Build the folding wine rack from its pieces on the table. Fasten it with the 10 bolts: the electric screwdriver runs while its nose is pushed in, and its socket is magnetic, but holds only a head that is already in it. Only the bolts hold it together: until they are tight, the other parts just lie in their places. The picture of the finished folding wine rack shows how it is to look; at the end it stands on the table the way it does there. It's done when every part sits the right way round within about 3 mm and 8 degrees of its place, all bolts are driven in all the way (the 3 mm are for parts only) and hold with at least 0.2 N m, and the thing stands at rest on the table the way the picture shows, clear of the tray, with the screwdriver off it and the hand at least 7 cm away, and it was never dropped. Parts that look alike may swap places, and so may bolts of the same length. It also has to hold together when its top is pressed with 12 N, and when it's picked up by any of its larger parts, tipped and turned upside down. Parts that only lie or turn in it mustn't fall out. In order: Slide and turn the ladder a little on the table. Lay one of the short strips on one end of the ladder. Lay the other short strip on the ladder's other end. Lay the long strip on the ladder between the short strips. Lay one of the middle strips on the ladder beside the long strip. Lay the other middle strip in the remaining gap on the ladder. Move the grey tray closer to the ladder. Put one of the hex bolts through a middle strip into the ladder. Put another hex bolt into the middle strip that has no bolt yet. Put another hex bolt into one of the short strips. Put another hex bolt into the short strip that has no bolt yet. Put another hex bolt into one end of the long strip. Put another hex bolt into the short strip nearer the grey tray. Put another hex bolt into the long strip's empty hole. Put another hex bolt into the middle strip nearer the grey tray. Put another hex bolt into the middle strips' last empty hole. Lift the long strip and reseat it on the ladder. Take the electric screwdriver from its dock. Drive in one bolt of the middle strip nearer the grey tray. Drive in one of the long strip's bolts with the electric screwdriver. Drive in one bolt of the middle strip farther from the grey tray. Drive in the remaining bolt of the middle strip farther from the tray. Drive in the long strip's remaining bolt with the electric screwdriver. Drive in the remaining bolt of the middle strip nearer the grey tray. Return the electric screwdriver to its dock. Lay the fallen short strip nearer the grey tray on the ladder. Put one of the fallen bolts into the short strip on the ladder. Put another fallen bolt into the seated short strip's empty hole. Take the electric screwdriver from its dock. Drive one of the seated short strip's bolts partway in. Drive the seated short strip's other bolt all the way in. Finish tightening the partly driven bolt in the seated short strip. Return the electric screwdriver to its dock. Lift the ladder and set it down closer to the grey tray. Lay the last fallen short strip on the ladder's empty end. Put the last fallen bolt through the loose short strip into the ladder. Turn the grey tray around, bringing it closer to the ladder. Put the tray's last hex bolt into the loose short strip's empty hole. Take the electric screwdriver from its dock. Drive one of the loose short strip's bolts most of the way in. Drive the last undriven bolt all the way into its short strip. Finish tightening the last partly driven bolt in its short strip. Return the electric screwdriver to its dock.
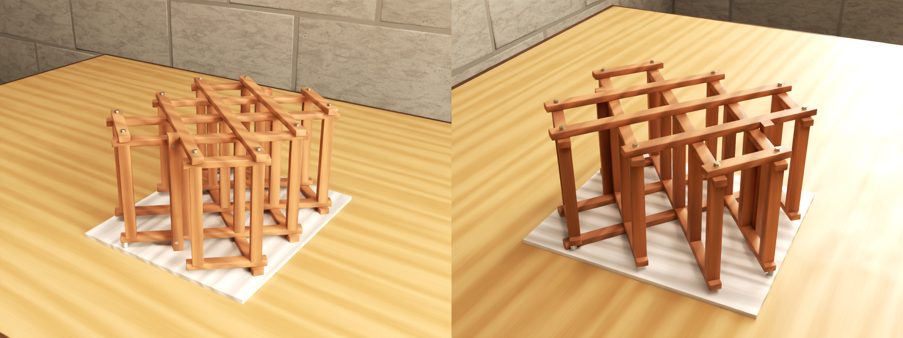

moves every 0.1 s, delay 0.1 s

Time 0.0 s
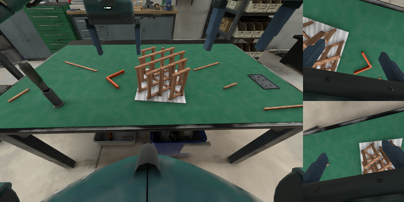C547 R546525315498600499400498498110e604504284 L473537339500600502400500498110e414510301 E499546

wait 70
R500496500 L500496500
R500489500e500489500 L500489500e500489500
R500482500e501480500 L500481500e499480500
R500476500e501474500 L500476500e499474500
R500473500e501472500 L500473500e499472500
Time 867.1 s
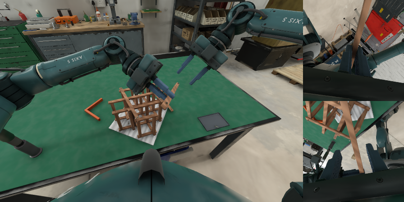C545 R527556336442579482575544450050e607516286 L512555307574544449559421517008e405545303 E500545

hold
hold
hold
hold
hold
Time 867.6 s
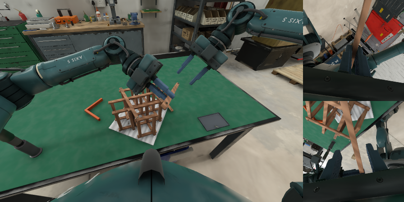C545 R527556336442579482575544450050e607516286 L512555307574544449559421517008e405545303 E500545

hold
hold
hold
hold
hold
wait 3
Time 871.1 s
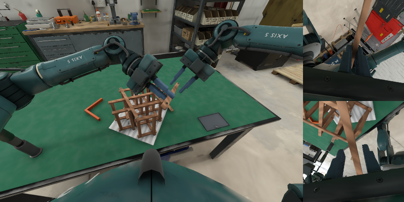C545 R520566333442580483575545452036e606519289 L512555307574544449559421517008e405545303 E500545

hold
hold
R500500500
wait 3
R500500500500500500464
hold
hold
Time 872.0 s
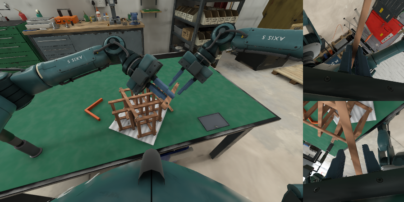C545 R519567333442580483575545452033e605519289 L512555307574544449559421517008e405545303 E500545

hold
hold
hold
hold
hold
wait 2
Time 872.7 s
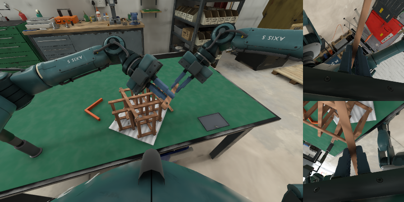C545 R519567333442580483575545452013e605519289 L512555307574544449559421517008e405545303 E500545

hold
hold
hold
L500500500500500500524
hold
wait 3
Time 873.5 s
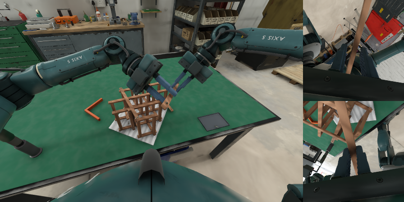C545 R519567333442580483575545452013e605519289 L512555307574544449559421517027e405545303 E500545

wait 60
L499499501
L497498502
L492495505
L486492508
L480490511
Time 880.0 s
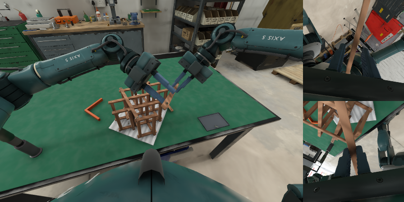C545 R519567333442580483575545452013e605519289 L510554308574544449559421517032e404545303 E500545

L476490513
L470495512503501504500
L463502509507501510500
R500500501501499499500 L457509506511501514500e479479486
R500501502502498498500 L452514505512501517500
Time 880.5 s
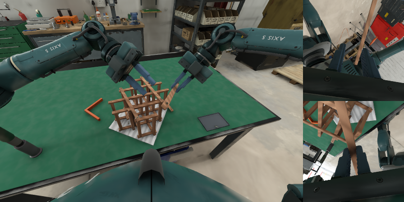C545 R519567333442580483575545452013e605520289 L494552314569554452566426512032e398541299 E500545

R500504504505495495500 L449516505513501518500
R500508507508491492500 L448518506513501518500
R500507511511487488500 L448516505513502518500
R501508513513485486500 L447515504513502518500
R502509514513483485500 L446514505513501518500
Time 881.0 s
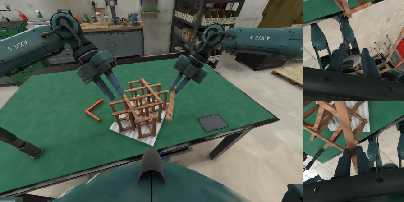C545 R519573337456589486587538470013e600518293 L467562317546582467586449495032e386535290 E500545

R502509514512482484500 L447514506513501518500
R502509514511482484500 L448514506513502518500
R501509514510482484500 L447513505512502519500
R501508513508482484500 L449512505512501518500
R501506511506484486500 L455510506511501516500
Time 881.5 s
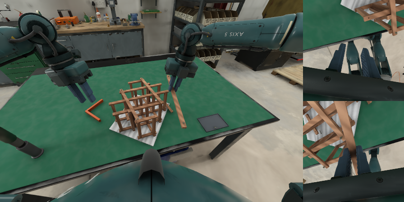C545 R520578344487599496599513508013e588513299 L438569320516598488597483484032e376533279 E500545

R502504508504488489500 L465508504508501512500
R501503506503493493500 L478505503504501508500
R500501503501497497500 L489503501502501504500
R500500501500499499500
hold
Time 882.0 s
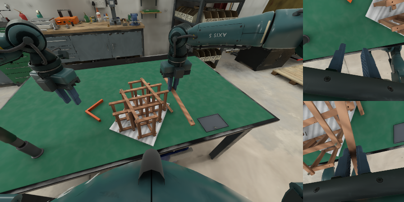C545 R521580347502600500597498523013e579511302 L425572322500600499598500482032e372533272 E500545

hold
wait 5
B500500501
B504502510
B511505527
B518509544
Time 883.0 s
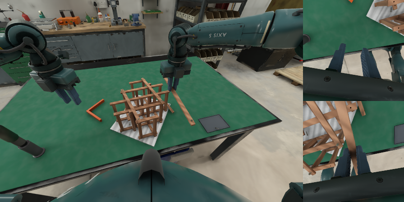C545 R521580347502600500597498523013e580511301 L425572322500600499598500482032e372533273 E500545

B523512557
R499500501500500500500 B525513562
R500500500 B523512559
B519510547
B512506531
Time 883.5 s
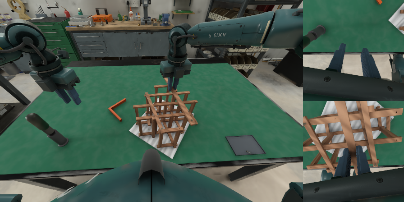C545 R521580347502600500597498523013e581511299 L425573322500600499598499482032e374533272 E500545

hold
hold
hold
hold
hold
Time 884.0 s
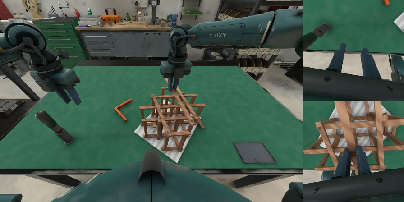C545 R521580347502600500597498523013e579511302 L425572322500600499598500482032e372533272 E500545

hold
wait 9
R500501500
R500503500
R500507500
R500512499
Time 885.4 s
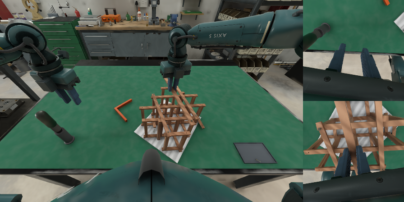C545 R521580347502600500597498523013e579512302 L425572322500600499598500482032e372533272 E500545

R500516499
R500518500
R500516500
R500513500
R500509500
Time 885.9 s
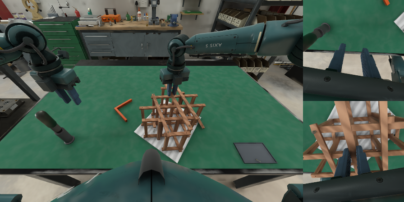C545 R521588347502600500597498523013e579515303 L425572322500600499598500482032e372533272 E500545

R500505500
R500503500
hold
hold
hold
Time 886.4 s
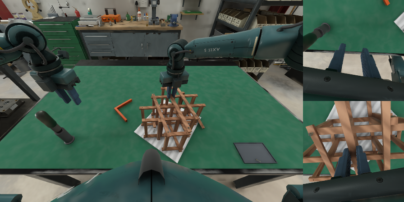C545 R521591347502600500597498523013e579517304 L425572322500600499598500482032e372533272 E500545

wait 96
R500501500
R500502500
R500505500
R500506500
R500506500
R500505500
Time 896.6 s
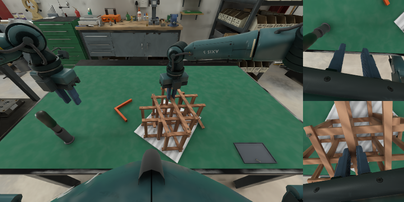C545 R521593347502600500597498523013e579517304 L425572322500600499598500482032e372533272 E500545

R500504500
hold
hold
hold
hold
hold
R500500500
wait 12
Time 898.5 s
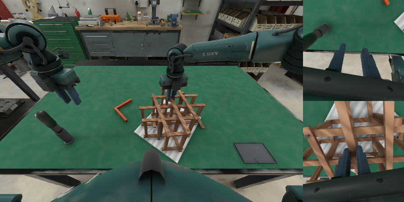C545 R521594347502600500597498523013e579518304 L425572322500600499598500482032e372533272 E500545

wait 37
R500502500
R500503500
R500503500
R500503500
R500503500
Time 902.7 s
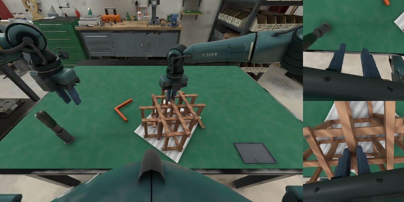C545 R521595347502600500597498523013e579519304 L425572322500600499598500482032e372533272 E500545

R500503500
R500503500
R500503500
R500503500
hold
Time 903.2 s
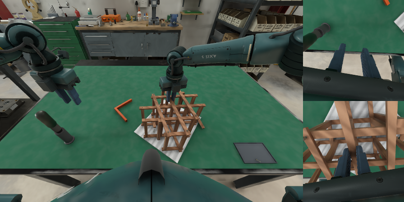C545 R521597347502600500597498523013e579520305 L425572322500600499598500482032e372533272 E500545

R500500500
hold
hold
hold
hold
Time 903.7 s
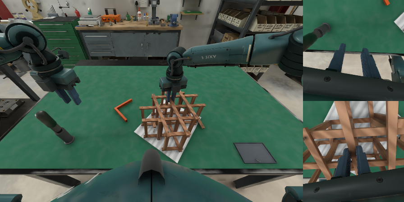C545 R521597347502600500597498523013e579520305 L425572322500600499598500482032e372533272 E500545

hold
hold
hold
hold
hold
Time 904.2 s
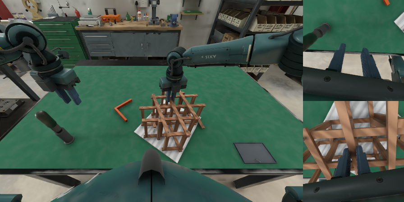C545 R521597347502600500597498523013e579520305 L425572322500600499598500482032e372533272 E500545

hold
hold
hold
hold
hold
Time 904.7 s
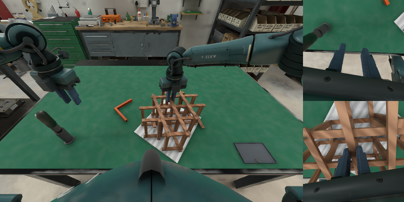C545 R521597347502600500597498523013e579520305 L425572322500600499598500482032e372533272 E500545

hold
hold
hold
hold
hold
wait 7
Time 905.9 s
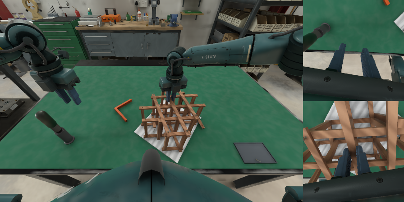C545 R521597347502600500597498523013e579520305 L425572322500600499598500482032e372533272 E500545

hold
hold
hold
hold
hold
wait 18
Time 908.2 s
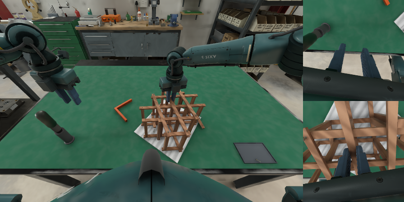C545 R521597347502600500597498523013e579520305 L425572322500600499598500482032e372533272 E500545

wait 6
R500500500500500500521
hold
hold
hold
hold
hold
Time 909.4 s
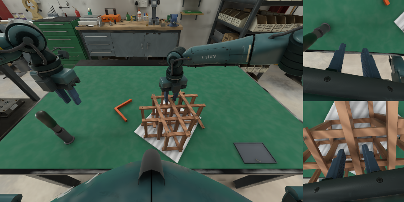C545 R521597347502600500597498523034e579520305 L425572322500600499598500482032e372533272 E500545

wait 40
R500499500
R500496500
R500491500
R500483499
R502478498
R507475496
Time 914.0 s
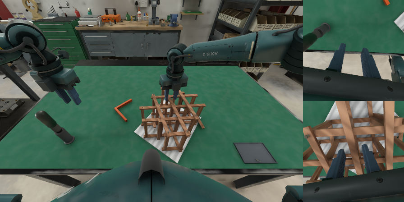C545 R521595347502600500597498523034e579518304 L425572322500600499598500482032e372533272 E500545

R515477492
R526481486500501501500
R536485480
R542488477500502500500
R544490476
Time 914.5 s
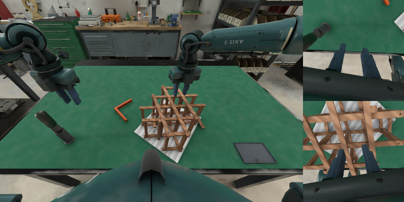C545 R529583342501600501597499523034e591512297 L425572322500600499598499482032e372533272 E500545

R545491476500502500500e539497468
R545491475499502500500
R545490475499502500500
R545490475
R541490477499501499500
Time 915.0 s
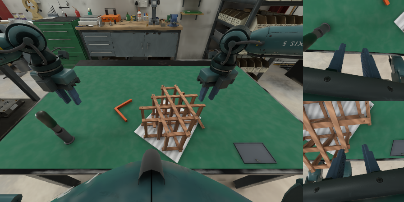C545 R555577328501600501598499519034e612512279 L425573322500600499598499482032e372533272 E500545

R534492482500502499500
R522495489
R512497494
hold
hold
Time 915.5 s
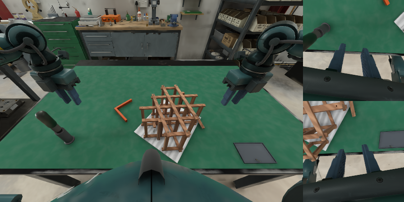C545 R569574319501600501599499517034e622517265 L425573322500600499598500482032e372533272 E500545

R500500500
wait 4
B499501500
B490504500
B477510500
R499499498500500500500 B466515500
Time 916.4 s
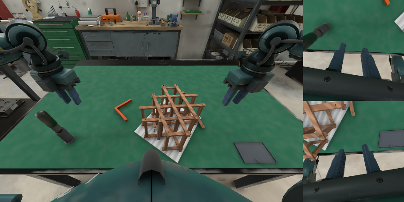C545 R570574319501600501599499517034e622517264 L425573322500600498598500482032e372533271 E500545

B465516500
B475512500
hold
hold
hold
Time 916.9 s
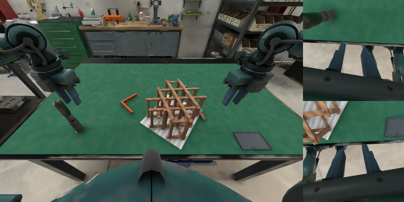C545 R570573319501600501599498517034e623517266 L425572322500600499598499482032e372533272 E500545

hold
hold
hold
hold
hold
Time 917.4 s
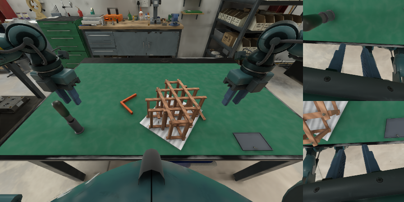C545 R570574319501600501599499517034e622517265 L425573322500600499598500482032e372533272 E500545

hold
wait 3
E504500
E524497
E555493
E588489
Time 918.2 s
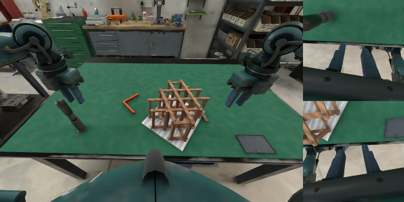C545 R574574315501600501599499512034e624517259 L430573325500600499597500477032e374533277 E503545

E610486
E614486
E596488
E562492
hold
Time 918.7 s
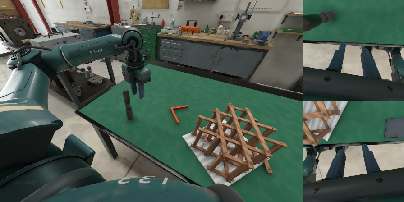C541 R607575264501600500592499461034e622518190 L488574345500600499572500431032e416535332 E533541

hold
hold
hold
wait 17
L500500500500500500538
L498498502
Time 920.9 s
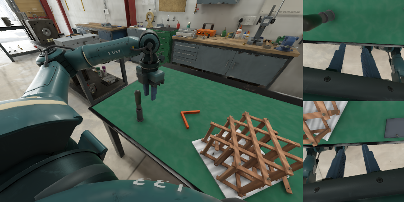C541 R610575256501600500589499454034e619519181 L496574345499600499567500426032e423535337 E537540

L496495506500499500500
L491490514500497500500
L485486521500495500500
L480487528500494500500
L478494531500494500500
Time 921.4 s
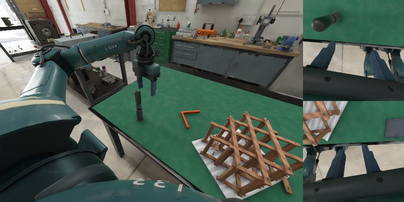C541 R610575256501600500589499454034e619519181 L491570352500600499571499430070e421535336 E537540

L477506532500492500500
L479518530501492500500
L482524526501494500500
L487523519500497500500
L493518511
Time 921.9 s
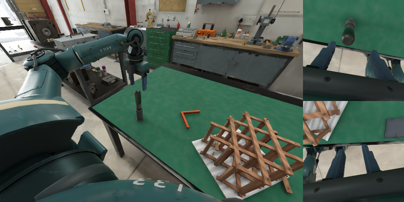C541 R610575256501600500589499454034e619519181 L481576367500600499579499438070e416537334 E537540

L497511505
hold
L500501500
L500500500
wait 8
L500500500500499500486
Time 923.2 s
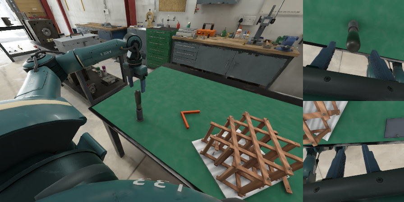C541 R610575256501600500589499454034e619519181 L480580370500600499579499439070e415538333 E537540

L500503500
L500507500
L499515499
L499522499
L499527499501500500500
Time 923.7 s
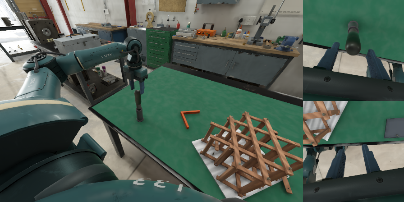C541 R610575256501600500589499454034e619519181 L479585369500600499580499439056e415539333 E537540

L500529500
L500527500
L501523500
L501517500
L500509501500500500500
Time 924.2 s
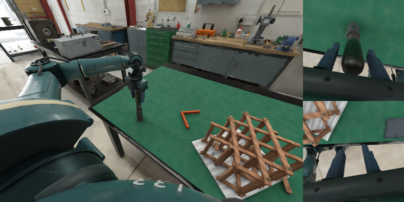C541 R610575256501600500589499454034e619519181 L480598369500600499580500439056e414542333 E537540

L500504500
L500501500
hold
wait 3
L500500500500500500460
L500500500500500500460
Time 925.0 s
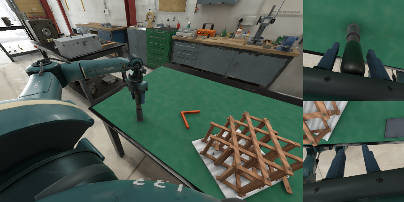C541 R610575256501600500589499454034e619519181 L480600369500600499580500439056e414543333 E537540

L500500500500500500460
L500500500500500500460
L500500500500500500464
hold
hold
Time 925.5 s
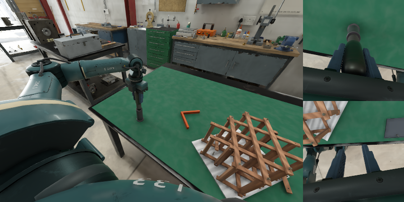C541 R610575256501600500589499454034e619519181 L479600370500600500580500439034e414543333 E537540

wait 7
L500498499
L500495499
L500488500
L500480501e501492501
L501473501
L501470500
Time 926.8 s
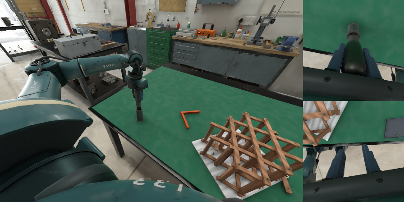C541 R610576256501600500589499454034e619519181 L479595370500600499580500439034e414542333 E537540

L500470499
L500470500
L500470500
L501471499
L506472497
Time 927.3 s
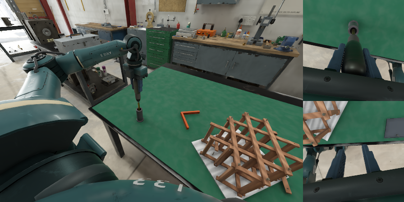C541 R610576256501600500589499454034e619519181 L480579369500600499580500440034e415539333 E537540

L512474494
L517478492
L520482491
L516488492
L510493494
